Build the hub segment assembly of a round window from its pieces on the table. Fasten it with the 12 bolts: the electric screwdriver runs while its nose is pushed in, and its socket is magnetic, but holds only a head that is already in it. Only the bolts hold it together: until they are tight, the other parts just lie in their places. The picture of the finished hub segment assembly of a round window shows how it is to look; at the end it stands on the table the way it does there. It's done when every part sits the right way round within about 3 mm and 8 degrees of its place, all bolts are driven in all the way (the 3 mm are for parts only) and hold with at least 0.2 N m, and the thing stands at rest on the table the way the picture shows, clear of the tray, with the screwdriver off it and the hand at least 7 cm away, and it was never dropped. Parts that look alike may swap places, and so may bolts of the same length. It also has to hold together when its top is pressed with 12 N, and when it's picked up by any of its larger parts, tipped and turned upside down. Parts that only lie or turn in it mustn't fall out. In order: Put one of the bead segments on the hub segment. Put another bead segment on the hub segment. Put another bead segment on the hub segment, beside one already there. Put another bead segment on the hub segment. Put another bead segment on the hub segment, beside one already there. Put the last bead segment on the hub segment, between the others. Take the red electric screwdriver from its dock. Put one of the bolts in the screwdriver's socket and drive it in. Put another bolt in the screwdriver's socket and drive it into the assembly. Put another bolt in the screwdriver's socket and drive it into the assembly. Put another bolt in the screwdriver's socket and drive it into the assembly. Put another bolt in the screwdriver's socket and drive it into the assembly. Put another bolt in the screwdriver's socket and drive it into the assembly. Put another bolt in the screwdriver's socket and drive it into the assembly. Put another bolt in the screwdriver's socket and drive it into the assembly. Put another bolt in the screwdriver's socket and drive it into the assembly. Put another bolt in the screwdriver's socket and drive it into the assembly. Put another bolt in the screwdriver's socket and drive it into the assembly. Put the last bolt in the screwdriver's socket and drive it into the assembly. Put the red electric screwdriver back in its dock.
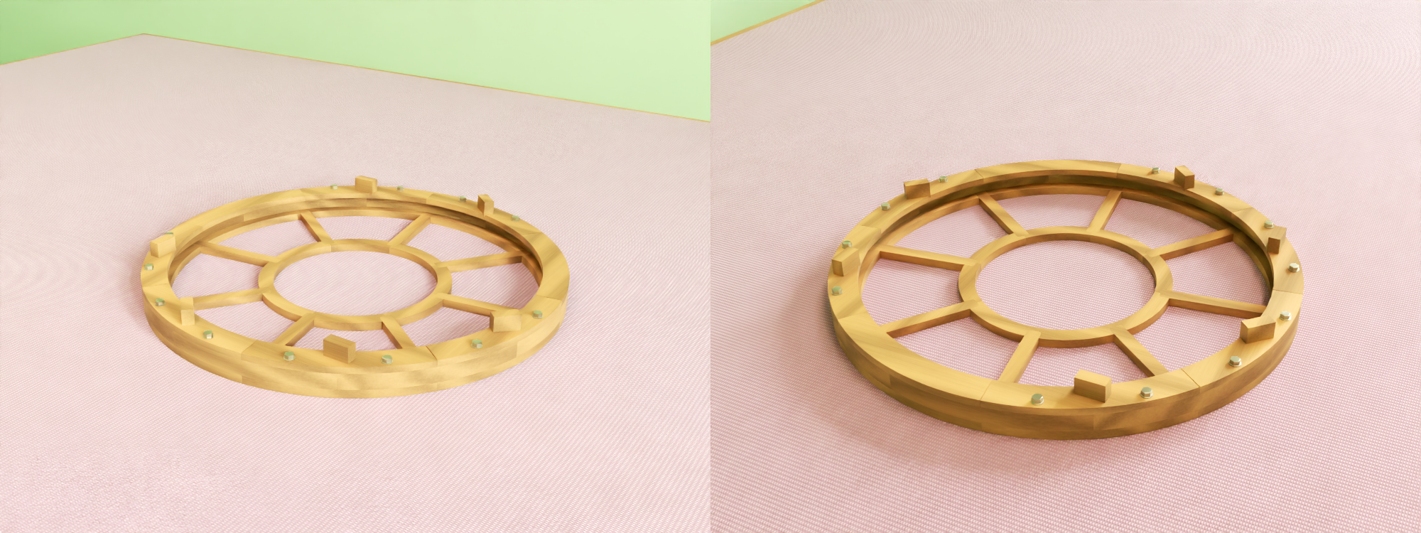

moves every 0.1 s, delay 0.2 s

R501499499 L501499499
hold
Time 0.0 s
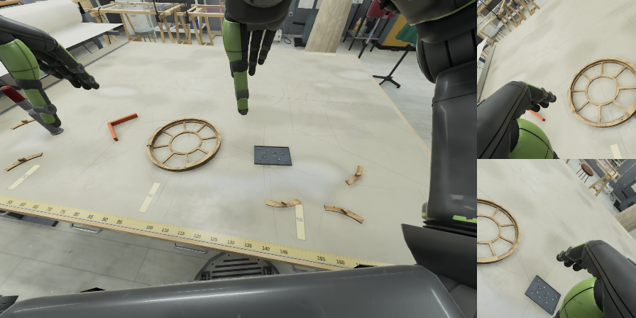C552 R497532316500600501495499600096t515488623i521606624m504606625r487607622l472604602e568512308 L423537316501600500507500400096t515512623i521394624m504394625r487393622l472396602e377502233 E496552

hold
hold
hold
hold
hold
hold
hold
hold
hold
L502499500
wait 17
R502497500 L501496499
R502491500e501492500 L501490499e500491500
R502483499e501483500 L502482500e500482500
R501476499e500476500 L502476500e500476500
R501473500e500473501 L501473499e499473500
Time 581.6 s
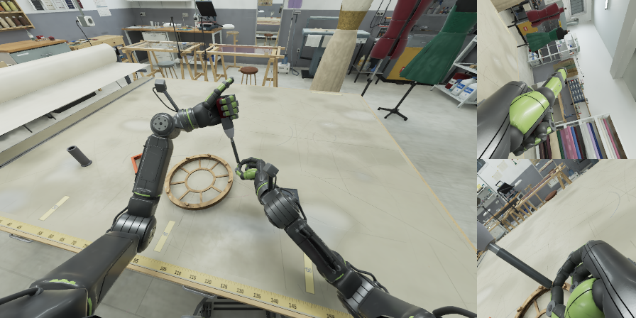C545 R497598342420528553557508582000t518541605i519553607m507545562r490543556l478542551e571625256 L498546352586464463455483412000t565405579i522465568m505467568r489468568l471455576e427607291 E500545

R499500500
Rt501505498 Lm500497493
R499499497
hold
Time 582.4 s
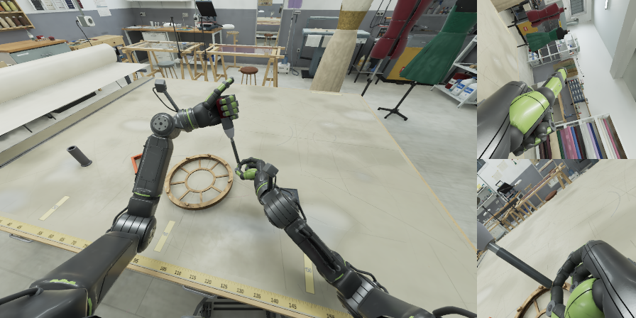C545 R497599342420528553557508582000t518541605i519553607m507545562r490543556l478542551e571625256 L498546352586464463455483412000t565405579i522465568m505467568r489468568l471455576e427607291 E500545

hold
hold
hold
Rt501506497
hold
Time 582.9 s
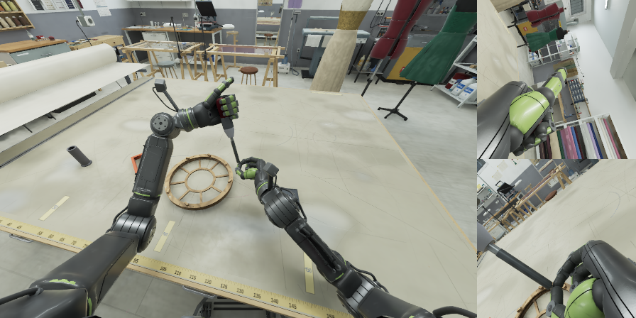C545 R497598342420528553557508582000t518541606i519553607m507545562r490543556l478542551e571625256 L498546352586464463455484412000t565405579i522465568m505467568r489468568l471455576e427606291 E500545

L500499498499500500500
hold
hold
L501499499
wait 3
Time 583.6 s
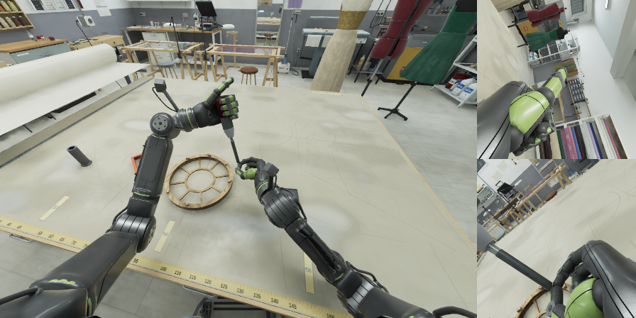C545 R497598342420528553557508582000t518541606i519553607m507545562r490543556l478542551e571625256 L498546353586464463455483412000t565405579i522465568m505467568r489468568l471455576e427606291 E500545

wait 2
R500501498
R501504497
R502507496
R503507496
R502504497
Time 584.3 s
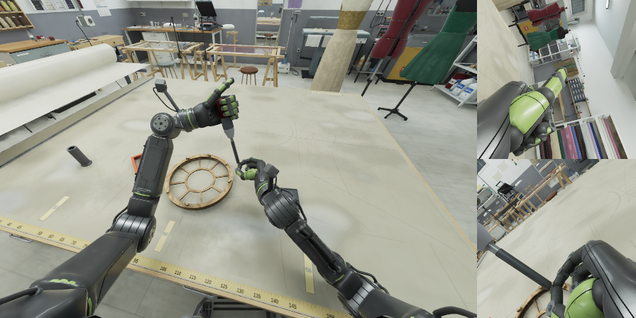C545 R497599342420528553557508582000t518541606i519553607m507545562r490543556l478542551e571625255 L499546352586464463455483412000t565405579i522465568m505467568r489468568l471455576e427607291 E500545

hold
hold
hold
Ri501495497
hold
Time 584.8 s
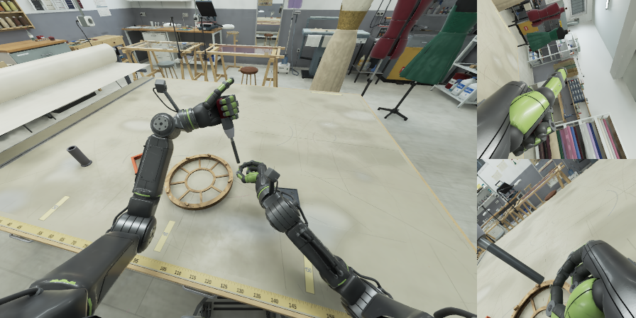C545 R498601341420528553557508582000t518541606i519553607m507545562r490543556l478542551e572626253 L498546353586464463455483412000t565405579i522465568m505467568r489468568l471455576e427607291 E500545

R500499499
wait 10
Rt501506496
hold
hold
hold
hold
R499498499
R499496499
R499494499
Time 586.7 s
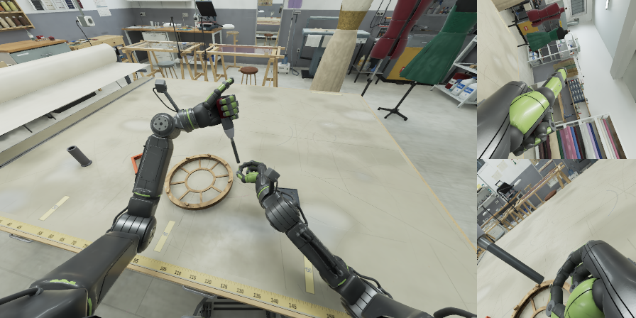C545 R498602341420528553557508582000t518541606i519553607m507545562r490543556l478542551e572626253 L498546353586464463455483412000t565405579i522465568m505467568r489468568l471455576e427607291 E500545

R500492499
R499493500e501498507
R499495501
R499497500
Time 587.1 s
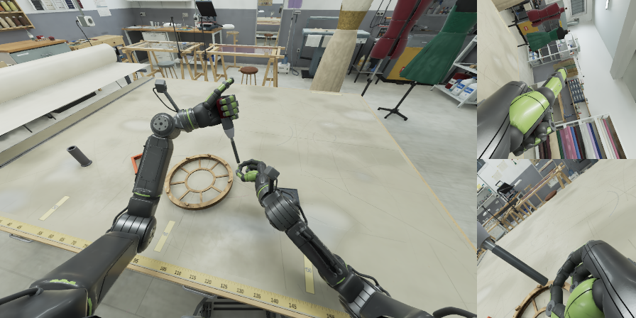C545 R497599341420528553557508582000t518541606i519553607m507545562r490543556l478542551e571625254 L498546353586464463455483412000t565405579i522465568m505467568r489468568l471455576e427607291 E500545

R500497498
hold
R501499499
R501500501
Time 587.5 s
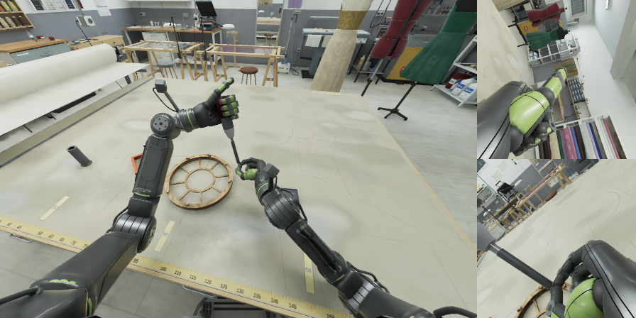C545 R497598341420528553557508582000t518541606i519553607m507545562r490543556l478542551e571625256 L499546352586464463455483412000t565405579i522465568m505467568r489468568l471455576e427607291 E500545

R500500501 L500498499501500501500r500498494
R499500500
R499500498
L500498498
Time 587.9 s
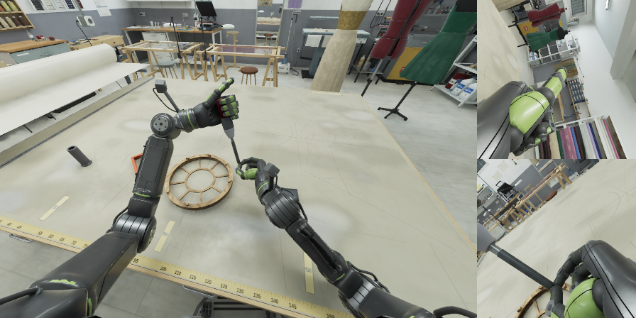C545 R497598342420528553557508582000t518541606i519553607m507545562r490543556l478542551e571625256 L499546353586464463455483412000t565405579i522465568m505467568r489468568l471455576e427607291 E500545

R500499498
R500498499
hold
R501497500
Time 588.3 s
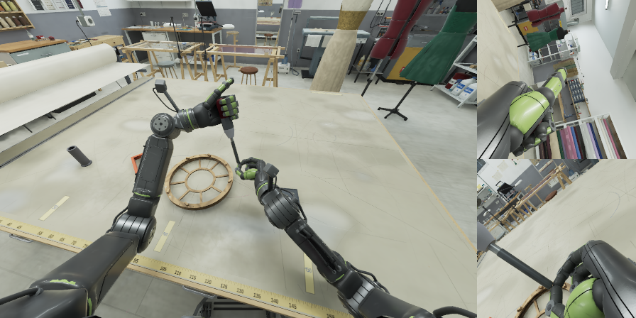C545 R497598342420528553557508582000t519541606i519553607m507545562r490543556l478542551e571625256 L498546352586464463455483412000t565405579i522465568m505468568r489468568l471455576e427607291 E500545

hold
Li500498494
hold
hold
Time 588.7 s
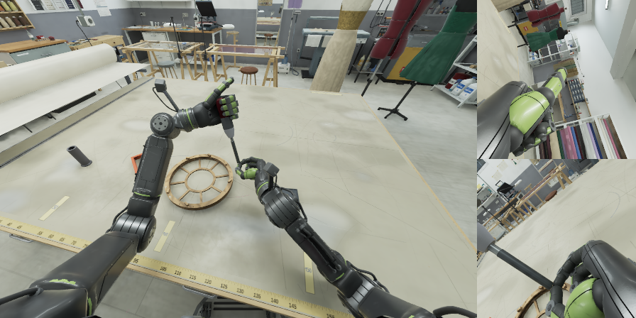C545 R497598342420528553557508582000t518541606i519553607m507545562r490543556l478542551e571625256 L498546352586464463455483412000t565405579i522466568m505468568r489468568l471455576e427606291 E500545

hold
hold
hold
hold
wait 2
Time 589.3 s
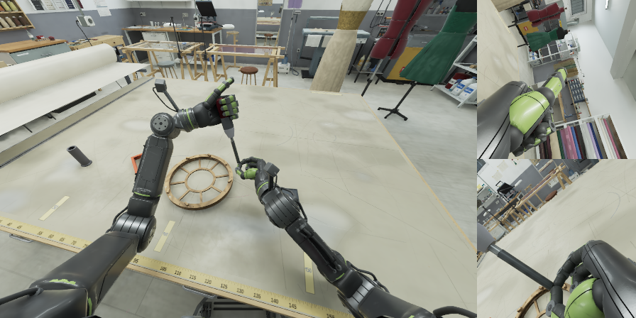C545 R497598342420528553557508582000t518541606i519553607m507545562r490543556l478542551e571625256 L499546352586464463455483412000t565405579i522466567m505468568r489468568l471455576e427606291 E500545

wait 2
R500499499
Rt500502499i500498499
Rt500499500i500501500
Rt500497500i500503500
Rt500495500i499505500
Rt500494500i499506500m500499504r500499502l500499501
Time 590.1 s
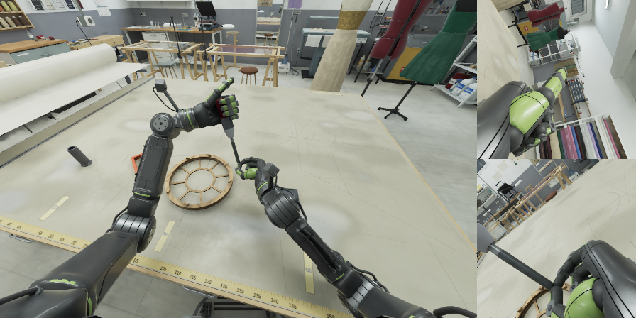C545 R497598342420528553557508582000t518541606i519553607m507545562r490543556l478542551e571625256 L499546352586464463455483412000t565405579i522466567m505468568r489468568l471455576e427607291 E500545

Rt500494501m500499506r500500504l501498505
Rt500497501i500503501r500499504l500499503
Rm500500506r500497504l501499505
R504500495m500501504r500497504l501499504
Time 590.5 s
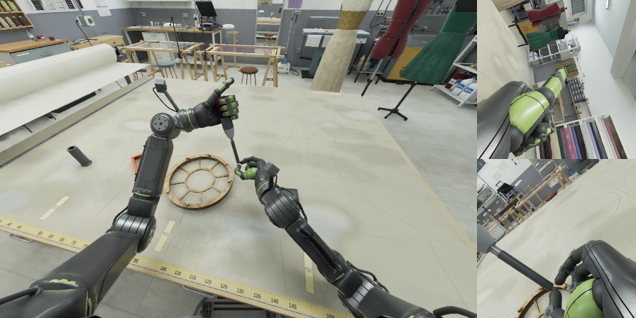C545 R497598342420528553557508582003t518534606i518559607m507544566r490543558l478541553e571625256 L498546352586464463455483412000t565405579i522466567m505468568r489468568l471455576e427607291 E500545

R511500491m500499505r500498504
R515500489r500500502l500499502
R515500488r500500502
R511500491r500500502l500500501
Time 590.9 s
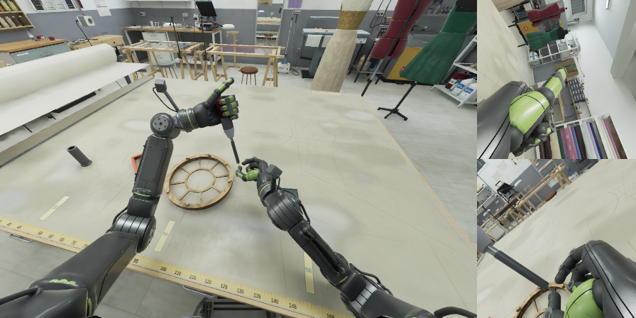C545 R499598340420528553557508582005t518533607i518561608m507545572r490540563l479539558e573625254 L498546352586464463455483412000t565405579i522466567m505468568r489468568l471455576e427607291 E500545

hold
hold
hold
hold
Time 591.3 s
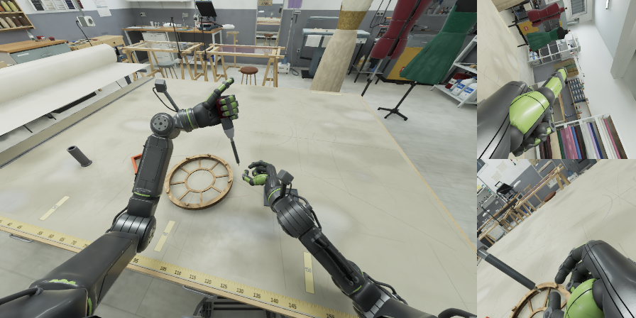C545 R504599337420528553557508582004t518533607i518561608m507543574r490540565l479539559e577624250 L498546352586464463455483412000t565405579i522466567m505468568r489468568l471455576e427606291 E500545

hold
hold
hold
hold
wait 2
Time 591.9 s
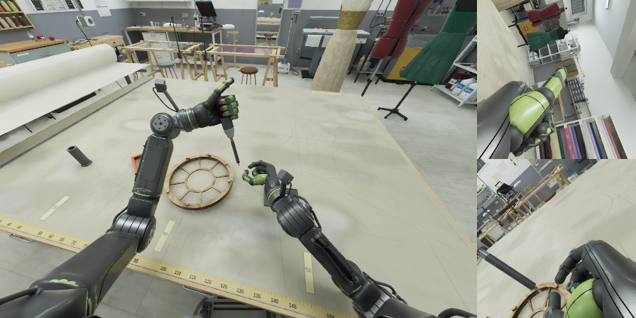C545 R503599337420528553557508582004t518533607i518561608m507543574r490540566l479539559e577624250 L498546352586464463455483412000t565405579i522466567m505468568r489468568l471455576e427606291 E500545

hold
hold
hold
hold
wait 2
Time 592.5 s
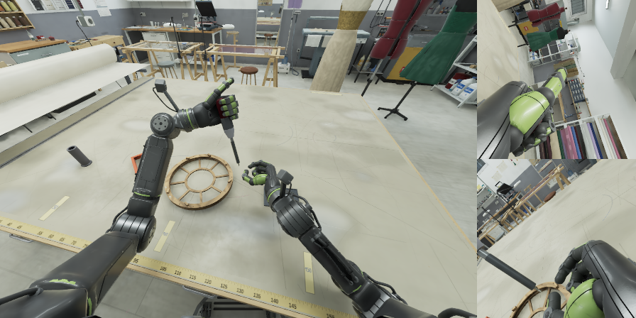C545 R503599337420528553557508582004t518533607i518561608m507543574r490540566l479539559e577624250 L498546352586464463455483412000t565405579i522466567m505468568r489468568l471455576e427606291 E500545

hold
hold
hold
hold
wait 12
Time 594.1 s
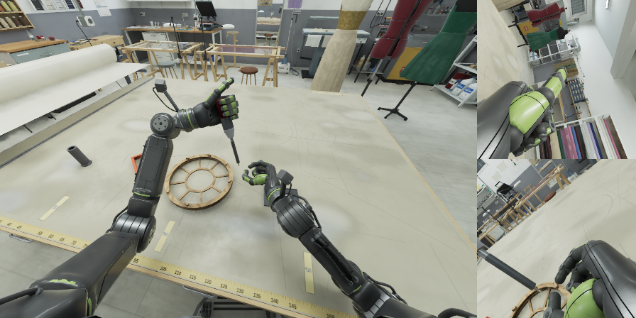C545 R503599337420528553557508582004t518533607i518561608m507543574r490540566l479539559e577624250 L498546352586464463455483412000t565405579i522466567m505468568r489468568l471455576e427606291 E500545

hold
hold
hold
hold
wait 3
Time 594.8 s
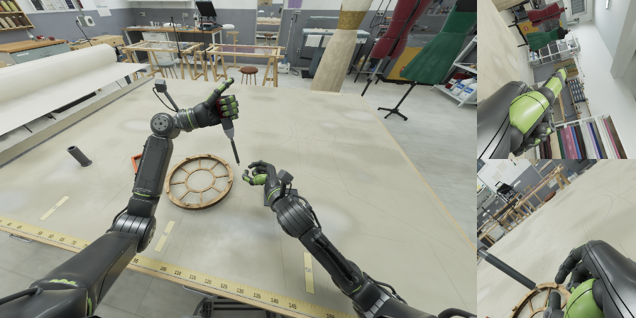C545 R503599337420528553557508582004t518533607i518561608m507543574r490540566l479539559e577624250 L498546352586464463455483412000t565405579i522466567m505468568r489468568l471455576e427606291 E500545

hold
hold
hold
hold
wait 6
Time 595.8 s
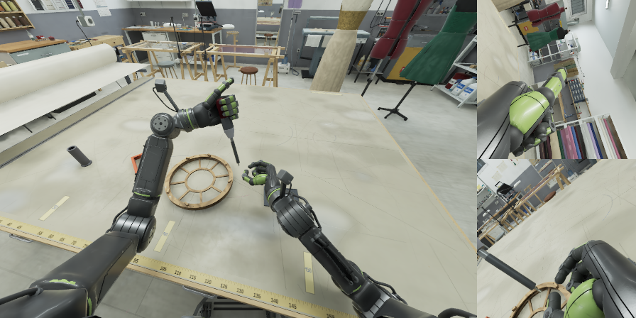C545 R503599337420528553557508582004t518533607i518561608m507543574r490540566l479539559e577624250 L498546352586464463455483412000t565405579i522466567m505468568r489468568l471455576e427606291 E500545

hold
hold
hold
hold
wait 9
